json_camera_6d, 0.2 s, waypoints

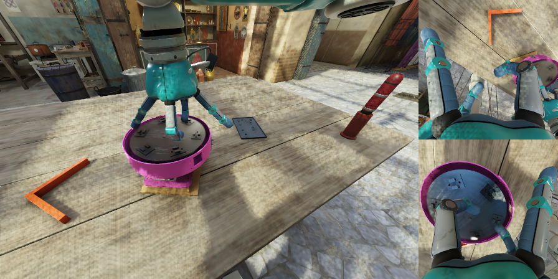R -54 -22 286, 5 75 66, -4 66 -75, 39, tips 0 -26 111, 93 0 111, 0 26 111, -96 0 108. L -299 -45 110, 0 79 62, -34 -58 74, 29, tips 0 21 111, 92 0 112, 0 -21 111, -96 0 109. Base. Head -20 38. Camera 313, 0 -78 -62
{"right": {"position": [-0.054, -0.022, 0.286], "rotation": [0.998, -0.015, -0.063, -0.037, 0.658, -0.753], "gripper": 0.039, "thumb": [0.000, -0.026, 0.111], "index": [0.093, 0.000, 0.111], "middle": [0.000, 0.026, 0.111], "ring": [-0.096, 0.000, 0.108]}, "left": {"position": [-0.299, -0.045, 0.110], "rotation": [-0.939, 0.208, -0.272, -0.343, -0.582, 0.737], "gripper": 0.029, "thumb": [0.000, 0.021, 0.111], "index": [0.092, 0.000, 0.112], "middle": [0.000, -0.021, 0.111], "ring": [-0.096, 0.000, 0.109]}, "base": [0.000, 0.000, 0.000], "head": [-0.350, 0.668]}

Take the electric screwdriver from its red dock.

{"right": {"position": [-0.054, -0.022, 0.286], "rotation": [0.998, -0.015, -0.062, -0.037, 0.657, -0.753], "gripper": 0.039, "thumb": [0.000, -0.025, 0.111], "index": [0.096, 0.000, 0.109], "middle": [0.000, 0.027, 0.112], "ring": [-0.096, 0.000, 0.108]}, "left": {"position": [-0.300, -0.045, 0.110], "rotation": [-0.939, 0.209, -0.272, -0.343, -0.582, 0.738], "gripper": 0.029, "thumb": [0.000, 0.021, 0.111], "index": [0.097, 0.000, 0.108], "middle": [0.000, -0.021, 0.111], "ring": [-0.096, 0.000, 0.109]}, "base": [0.000, 0.000, 0.000], "head": [-0.348, 0.668]}
